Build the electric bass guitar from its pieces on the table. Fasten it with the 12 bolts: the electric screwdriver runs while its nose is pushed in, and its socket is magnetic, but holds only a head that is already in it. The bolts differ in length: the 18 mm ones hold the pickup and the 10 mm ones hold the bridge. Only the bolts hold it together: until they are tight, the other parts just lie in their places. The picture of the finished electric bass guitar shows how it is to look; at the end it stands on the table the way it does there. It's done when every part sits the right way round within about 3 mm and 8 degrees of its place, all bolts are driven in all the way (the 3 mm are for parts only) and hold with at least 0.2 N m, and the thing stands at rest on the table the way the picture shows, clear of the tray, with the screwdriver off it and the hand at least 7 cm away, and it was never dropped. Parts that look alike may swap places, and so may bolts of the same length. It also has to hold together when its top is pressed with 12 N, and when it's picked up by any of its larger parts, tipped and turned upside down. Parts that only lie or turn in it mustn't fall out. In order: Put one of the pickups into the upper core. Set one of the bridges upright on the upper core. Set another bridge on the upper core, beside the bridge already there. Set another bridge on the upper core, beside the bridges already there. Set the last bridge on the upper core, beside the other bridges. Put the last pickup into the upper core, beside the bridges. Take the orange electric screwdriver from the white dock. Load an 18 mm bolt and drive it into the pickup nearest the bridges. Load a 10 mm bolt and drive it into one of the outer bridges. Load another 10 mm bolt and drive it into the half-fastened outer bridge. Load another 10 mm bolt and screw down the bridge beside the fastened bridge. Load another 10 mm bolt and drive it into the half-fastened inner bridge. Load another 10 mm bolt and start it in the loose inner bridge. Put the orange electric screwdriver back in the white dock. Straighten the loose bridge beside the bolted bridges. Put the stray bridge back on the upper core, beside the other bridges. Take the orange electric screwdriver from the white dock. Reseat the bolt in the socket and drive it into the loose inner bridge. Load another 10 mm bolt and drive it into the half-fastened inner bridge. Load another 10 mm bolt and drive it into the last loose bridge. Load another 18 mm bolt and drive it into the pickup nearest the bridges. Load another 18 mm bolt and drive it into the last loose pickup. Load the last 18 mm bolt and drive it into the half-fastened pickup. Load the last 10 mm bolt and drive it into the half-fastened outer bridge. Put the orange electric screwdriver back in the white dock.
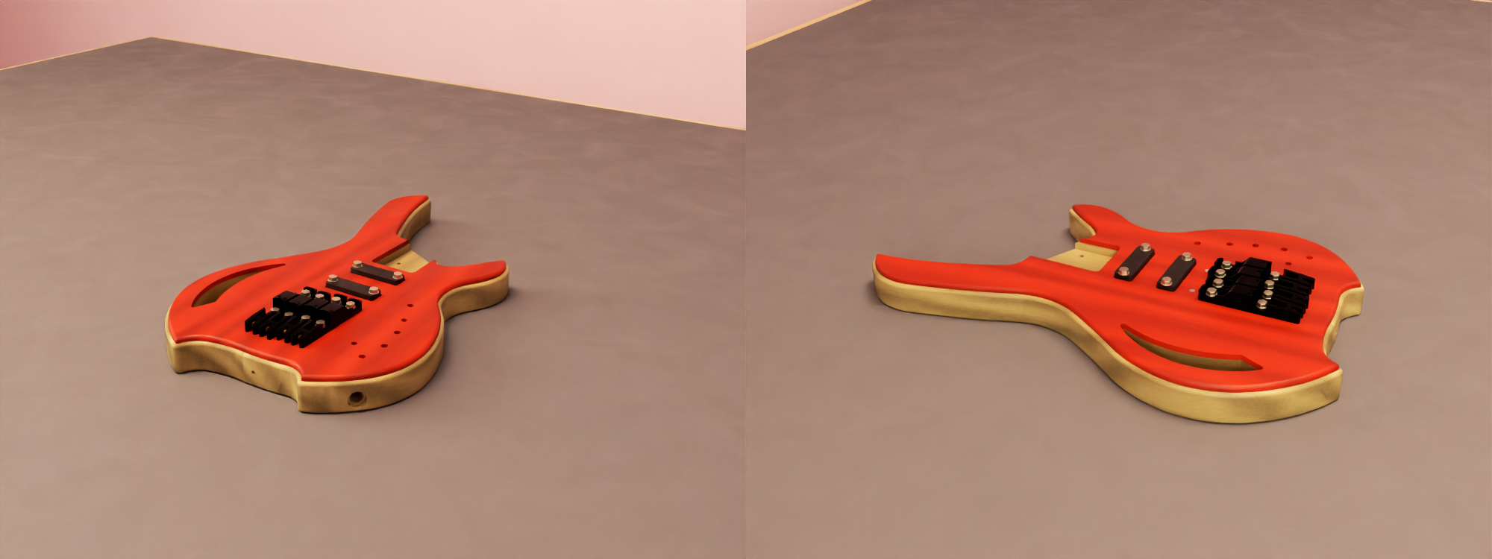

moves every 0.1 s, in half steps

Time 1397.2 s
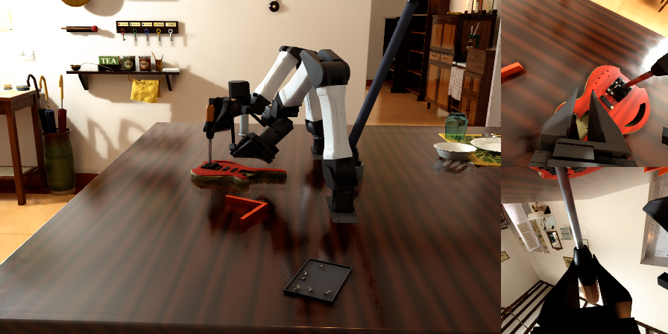C517 R468596646448505415585503448029 L489611626430567476468500595024

hold
hold
hold
hold
hold
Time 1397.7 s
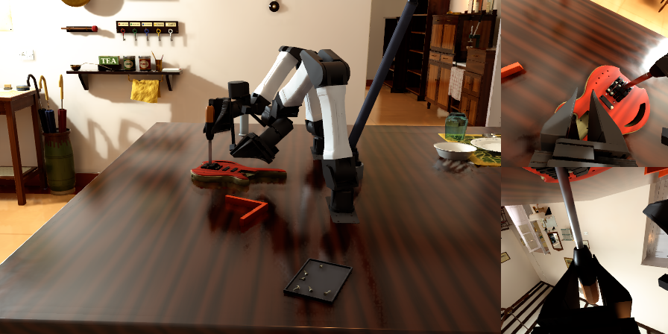C517 R468597646448506415585503448029 L489611626430567476468500595024

hold
hold
R514572512
hold
R517576514516504470500
